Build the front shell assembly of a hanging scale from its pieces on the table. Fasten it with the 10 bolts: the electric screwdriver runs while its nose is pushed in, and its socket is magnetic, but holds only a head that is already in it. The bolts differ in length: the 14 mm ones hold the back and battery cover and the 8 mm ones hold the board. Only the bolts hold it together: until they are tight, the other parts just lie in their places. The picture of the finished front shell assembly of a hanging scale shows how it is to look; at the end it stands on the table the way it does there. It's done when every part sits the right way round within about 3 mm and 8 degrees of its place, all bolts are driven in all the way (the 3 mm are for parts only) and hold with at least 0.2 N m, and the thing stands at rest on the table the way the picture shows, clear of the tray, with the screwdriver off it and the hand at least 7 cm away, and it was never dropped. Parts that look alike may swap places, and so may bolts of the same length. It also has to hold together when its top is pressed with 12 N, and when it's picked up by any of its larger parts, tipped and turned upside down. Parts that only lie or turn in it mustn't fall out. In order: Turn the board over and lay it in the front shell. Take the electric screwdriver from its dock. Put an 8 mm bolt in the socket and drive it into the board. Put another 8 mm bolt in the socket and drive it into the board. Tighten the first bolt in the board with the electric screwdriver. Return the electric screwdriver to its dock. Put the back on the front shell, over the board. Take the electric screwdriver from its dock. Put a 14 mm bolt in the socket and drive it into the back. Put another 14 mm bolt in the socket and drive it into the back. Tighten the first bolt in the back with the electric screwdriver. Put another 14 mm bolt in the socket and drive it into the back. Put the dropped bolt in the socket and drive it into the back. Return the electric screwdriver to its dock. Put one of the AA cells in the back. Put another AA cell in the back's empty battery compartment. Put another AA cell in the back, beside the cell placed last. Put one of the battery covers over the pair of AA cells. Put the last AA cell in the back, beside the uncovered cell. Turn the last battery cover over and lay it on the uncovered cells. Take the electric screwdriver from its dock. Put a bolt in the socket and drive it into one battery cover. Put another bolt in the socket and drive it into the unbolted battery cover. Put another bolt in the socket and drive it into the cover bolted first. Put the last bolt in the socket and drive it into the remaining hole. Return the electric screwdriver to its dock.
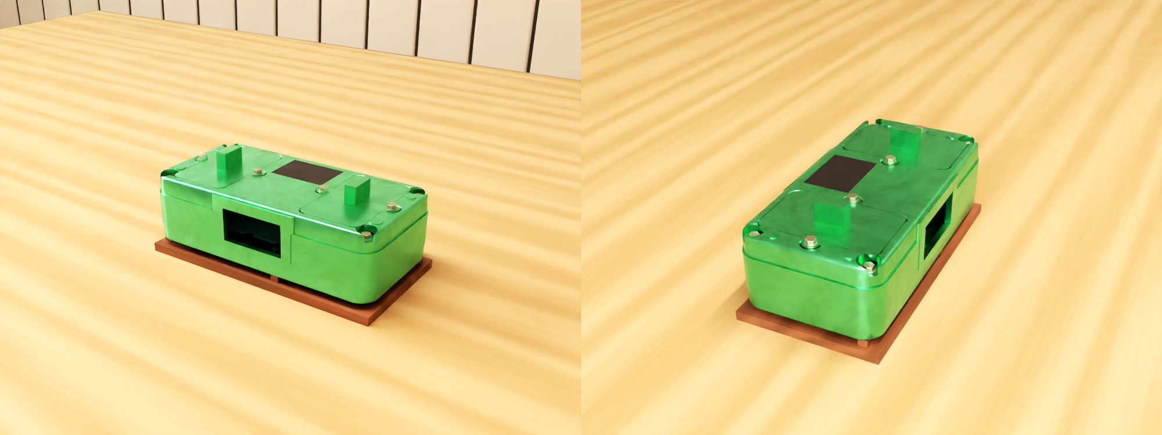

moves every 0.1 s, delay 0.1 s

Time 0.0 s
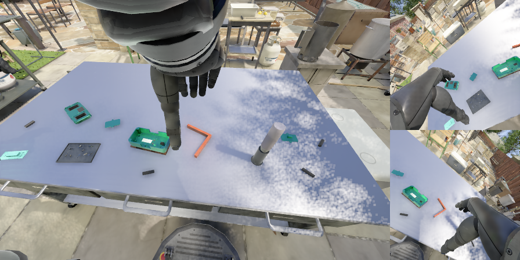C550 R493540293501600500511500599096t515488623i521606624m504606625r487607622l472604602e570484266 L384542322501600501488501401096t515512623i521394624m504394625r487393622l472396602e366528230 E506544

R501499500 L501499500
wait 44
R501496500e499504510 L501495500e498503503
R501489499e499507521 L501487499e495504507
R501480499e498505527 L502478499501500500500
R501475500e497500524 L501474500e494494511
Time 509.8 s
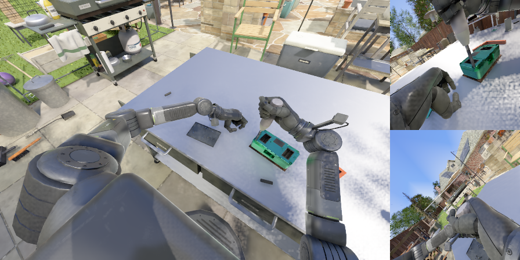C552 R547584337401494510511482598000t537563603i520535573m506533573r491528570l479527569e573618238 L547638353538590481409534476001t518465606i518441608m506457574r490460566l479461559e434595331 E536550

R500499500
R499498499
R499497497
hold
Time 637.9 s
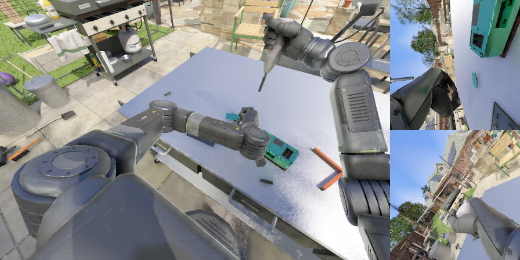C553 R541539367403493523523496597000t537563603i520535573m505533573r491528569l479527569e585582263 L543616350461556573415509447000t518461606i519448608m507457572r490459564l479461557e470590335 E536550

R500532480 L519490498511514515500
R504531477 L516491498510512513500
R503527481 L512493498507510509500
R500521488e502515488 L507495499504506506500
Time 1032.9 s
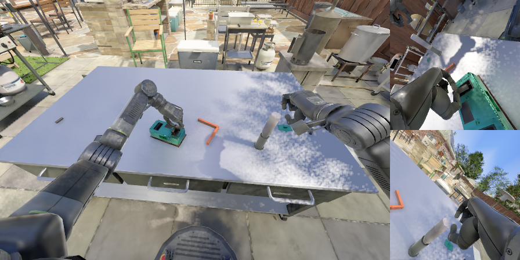C548 R576584342505588547488454588007t518531606i518564608m507544574r490540566l479539560e623591247 L477630370507599515407501537001t519466607i520445608m506455563r490457556l478458551e427596305 E506545

L499510499
L498507498499500500500
L498503497
L499501496499500500500
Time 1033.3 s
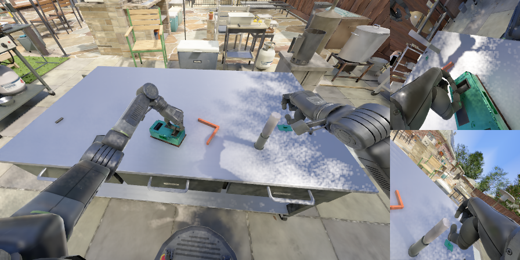C548 R576584342505588547488454588007t518531606i518564608m507544574r490540566l479539560e623591247 L477634370506599512407502535002t519466607i520445608m506455563r490457556l478458551e429597304 E506545

L499501497498500501500
L499501498495500502500
L500501499493500503500
L499501499493500503500
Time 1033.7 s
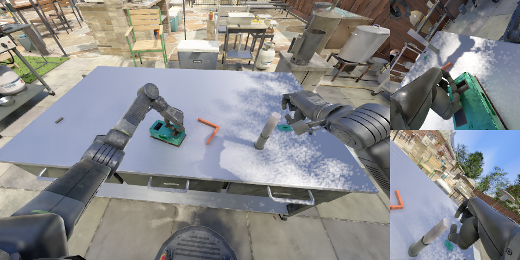C548 R576584342505588547488454588007t518531606i518564608m507544574r490540566l479539560e623591247 L477635369504600507406502535001t519466607i520445608m506455563r490457556l478458551e429596305 E506545

L499501499495500503500
hold
hold
hold
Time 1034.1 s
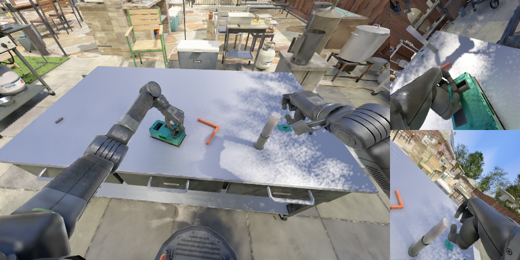C548 R576584342505588547488454588007t518531606i518564608m507544574r490540566l479539560e623591247 L476635369501600501406500535001t519466607i520445608m506455563r490457556l478458551e432592308 E506545

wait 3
Lt501494497i500506497
L499499498t500498499i500501499
Lt500501500i500499500
Lt500502500i500498500
Lt500503500i500498500
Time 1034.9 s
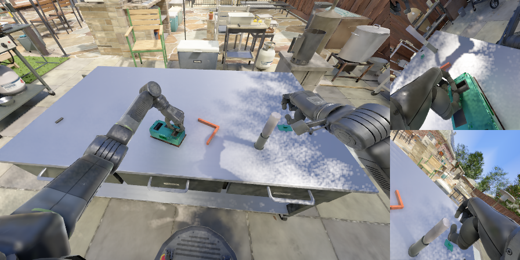C548 R576584342505588547488454588007t518531606i518564608m507544574r490540566l479539560e623591247 L476635368501600501406500535002t518467607i520444608m506455563r490457556l478458551e432593308 E506545

Lt500503501i500497500
Lt500506501i499494500m500501503r500501502l500501501
L499499500m500501506r500503503l500501503
Lt499505500r500502506l500501503
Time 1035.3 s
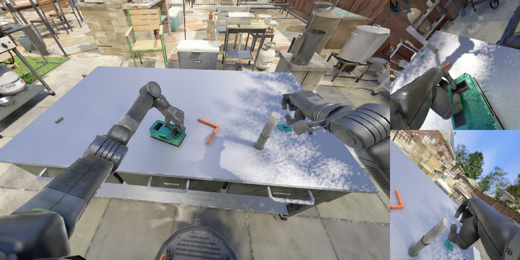C548 R576584342505588547488454588007t518531606i518564608m507544574r490540566l479539560e623591247 L476635368501600501406500535008t518470606i519439608m506456564r490458557l478459552e432593308 E506545

Li499499500m500500506r500501504l501502506
Lm500500506r500500503
Lr500500502l500501504
L499494499t499500500r500500502l500500502
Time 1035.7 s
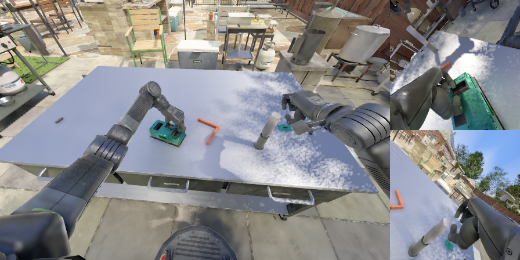C548 R576584342505588547488454588007t518531606i518564608m507544574r490540566l479539560e623591247 L476635369501600501406500535012t518473606i518437608m506456572r490460562l479461558e432593308 E506545

L499489499m500500501r500500502
L500480500t500498500r500500502
L500475500t501496500r500500502
L499476499
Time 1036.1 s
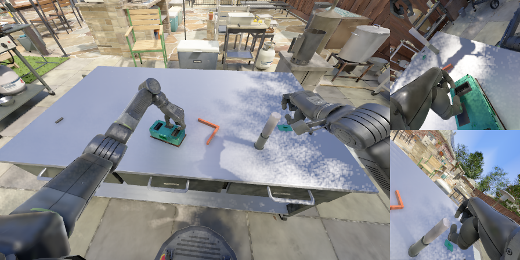C548 R576584342505588547488454588007t518531606i518564608m507544574r490540566l479539560e623591247 L477630369501600502406500535011t517472606i518437608m506456574r490460565l479461559e432592308 E506545

L498482498
Lt500499500
L499496500
hold
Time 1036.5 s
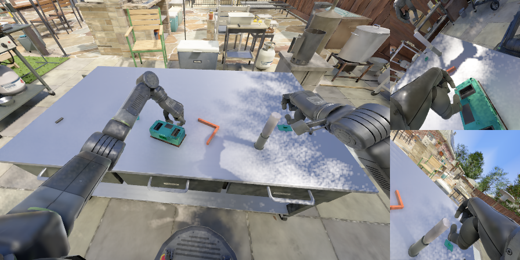C548 R576584342505588547488454588007t518531606i518564608m507544574r490540566l479539560e623591247 L476624368501600501406500535008t518469606i518437608m506456574r490460566l479461559e431590309 E506545

hold
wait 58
Lt500501500i500499499
L501495498500499500500t500506501i499494500
L503489498499498501500
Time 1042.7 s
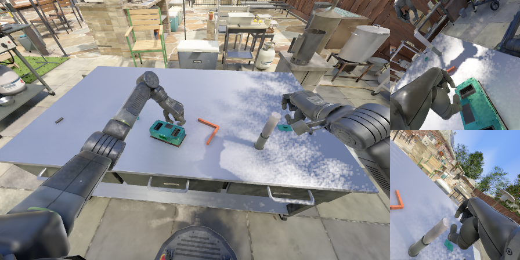C548 R576584342505588547488454588007t518531606i518564608m507544574r490540566l479539560e623591247 L476624369501600501406500535008t518470606i518436608m506456574r490460566l479461559e431590309 E506545

L506477497498495503500t499504500i499496500
L510465496497492505500
L514454493497490506500
L516447492496489507500e502475511
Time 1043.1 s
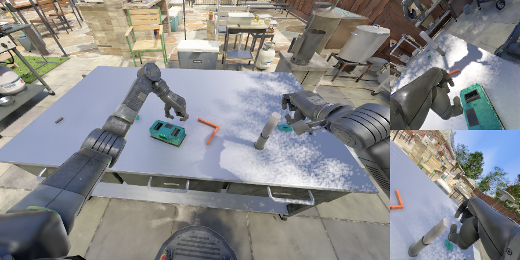C548 R576584342505588547488454588007t518531606i518564608m507544574r490540566l479539560e623591247 L479616368497600499404498529016t517475607i517431608m506456574r490460566l479461559e432587310 E506545

L517444492495489507500e500465513
L516444493495488507500e500459514
L515445493495488507500e501455512
R499499500 L515445493495487507500e505453510
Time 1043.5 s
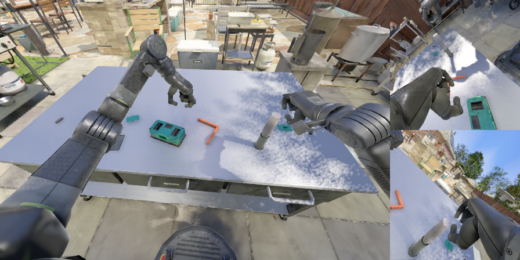C548 R576584342505588547488454588007t518531606i518564608m507544574r490540566l479539560e623591247 L486592365487599491401488512016t517475606i517431608m506456574r490460566l479461559e433575315 E506545

L516452493496484508500e508456507
R499499499 L520461492496481509500
L522477492497478510500e512475503
L523490492498475510500e508480502
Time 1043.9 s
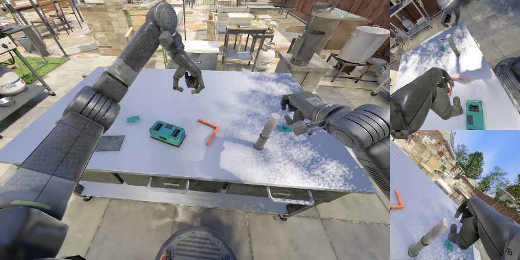C548 R576585343505588547488454588007t518531606i518564608m507544574r490540566l479539560e623592247 L493576363479596483403478493016t517475606i517431608m506456574r490460566l479461559e436559318 E506545

L522498492499474510500e504481501
L522499491499474509500e506479500
L522500491498474509500
R499498500 L522499492498474509500e518485500
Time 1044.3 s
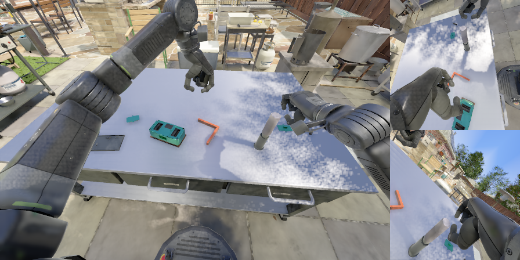C548 R576585343505588547488454588007t518531606i518564608m507544574r490540566l479539560e623592247 L503574359473592471417463458016t517475606i517431608m506456574r490460566l479461559e439550319 E506545

L521501492499473510500
L521499492500473510500
L518498494501474508500e518483497
L513498496504474506500
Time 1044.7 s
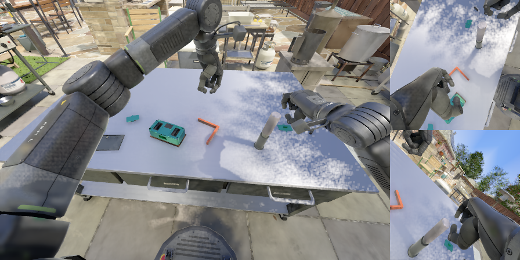C548 R576584343505588547488454588007t518531606i518564608m507544574r490540566l479539560e623591247 L512573356474588460444452432016t517475606i517431608m506456574r490460566l479461559e446545318 E506545

R498499499 L508497499507473504500
L506498500509473503500
L505498501510474503500
R499498500 L505498501510474503500
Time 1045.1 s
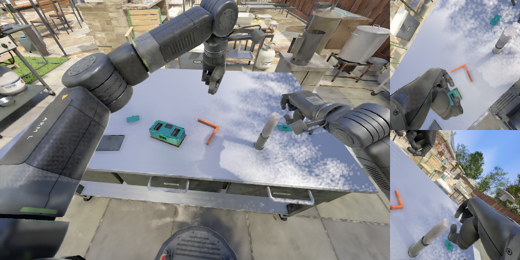C548 R576585343505588547488454588007t518531606i518564608m507544574r490540566l479539560e623592248 L516573356484591461475458413016t517475606i517431608m506456574r490460566l479461559e450540318 E506545

L505498500509474503500e509490498
L505498500509474503500e510483496
R499499499 L505499501510474503500
L505499501510474503500
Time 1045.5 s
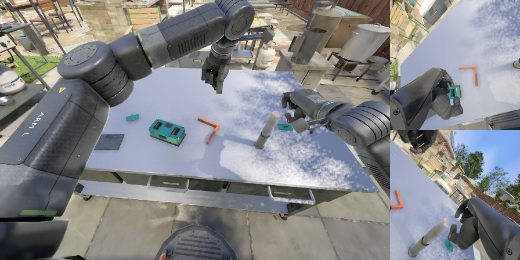C549 R576583343505588546488454588007t518531606i518564608m507544574r490540566l479539560e622591248 L519572357493595469510470405016t517475606i517431608m506456574r490460566l479461559e452535316 E506545

L503506501511475503500e515497497
L502511502512475502500e513497497
L500516504513476501500e512496497
Re500499498 L499519505513477501500
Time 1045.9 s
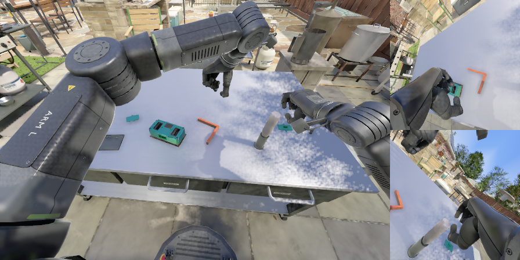C548 R576584343505588547488454588007t518531606i518564608m507544574r490540566l479539560e622592248 L520576359499599483544486412016t517475606i517431608m506456574r490460566l479461559e457534315 E506545

L499519504512480501500e513505498
Re501503502 L500518503510483501500
R500496500 L499508502508487500500e510502498
Re501504502 L499510500504492501500
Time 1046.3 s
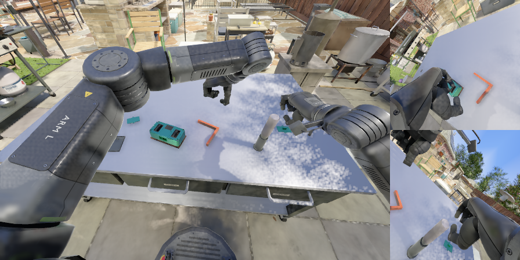C548 R576585343505588547488454588007t518531606i518564608m507544574r490540566l479539560e622591248 L520584362500600499566499425016t517475606i517431608m506456574r490460566l479461559e462536315 E506545

L499499501503496500500
L498503499
L499497499
hold
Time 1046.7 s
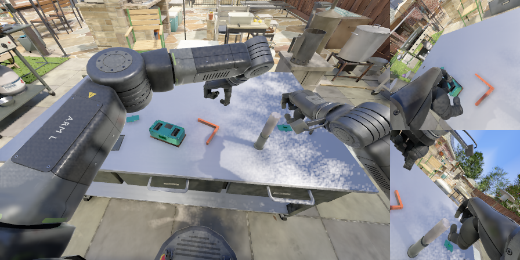C548 R576584343505588547488454588007t518531606i518564608m507544574r490540566l479539560e622591248 L520585362500600502570502429016t517475606i517431608m506456574r490460566l479461559e464537315 E506545

hold
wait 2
B500499500
B501494500
B502488500
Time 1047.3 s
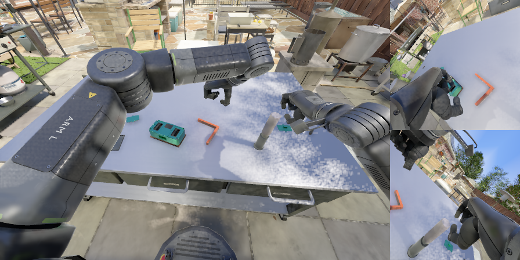C548 R576584343505588547488454588007t518531606i518564608m507544574r490540566l479539560e622591248 L520585362500600502570502429016t517475606i517431608m506456574r490460566l479461559e464537315 E506545

B504481500
B505475500
B506469500
B506463500
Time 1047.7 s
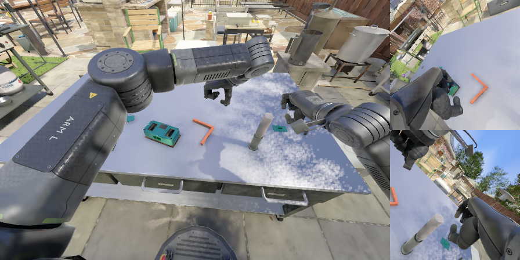C548 R577584343505588547488454588007t518531606i518564608m507544574r490540566l479539560e623591248 L520585362500600502570501429016t517475606i517431608m506456574r490460566l479461559e465537315 E506545

B507458501
B509453501
B510449500
B510445500
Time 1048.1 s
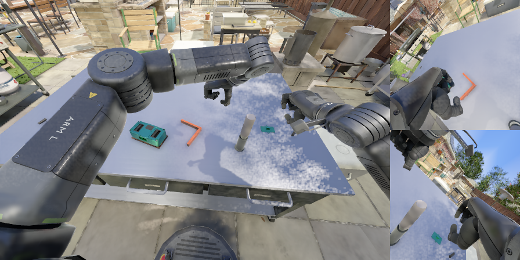C548 R576584343505588547488454588007t518531606i518564608m507544574r490540566l479539560e623591248 L520585362500600502570502429016t517475606i517431608m506456574r490460566l479461559e464537315 E506545

B510442501
B511439501
B512437500
B512436500
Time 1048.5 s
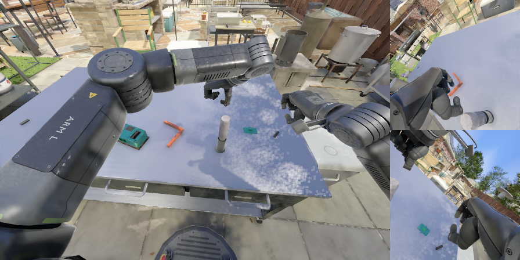C548 R576584343505588547488454588007t518531606i518564608m507544574r490540566l479539560e623591248 L520585362500600502570502429016t517475606i517431608m506456574r490460566l479461559e464537315 E506545

B512435500
B512436501
B512436500
B511437500
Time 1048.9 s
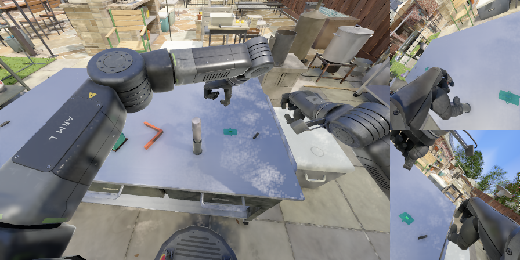C548 R576584343505588547488454588007t518531606i518564608m507544574r490540566l479539560e619591248 L520585362500600502570502429016t517475606i517431608m506456574r490460566l479461559e460537315 E506545

B511440500
B511442501
B510445501
B509449501
